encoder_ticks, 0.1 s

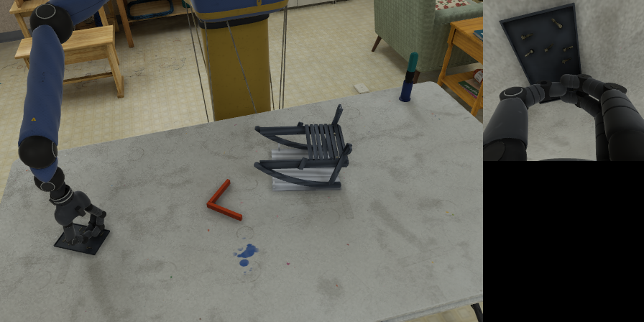R joints 70 51 -96 49 -65 12 -47, 816 -674 17, 0 14 -99, -73 68 9, 0, tips 0 -6 157, 15 4 158, -15 5 159. Torso joints 847. Base. Camera 1747 -315 1038, -74 11 -66, 21 98 -7
2840,2626,959,2607,1306,2184,1516,0,0,-6,157,15,4,158,-15,5,159,847,0,0,2048

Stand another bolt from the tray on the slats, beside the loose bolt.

2857,2635,938,2649,1310,2183,1533,0,0,-2,155,15,3,158,-15,2,157,846,0,0,2048
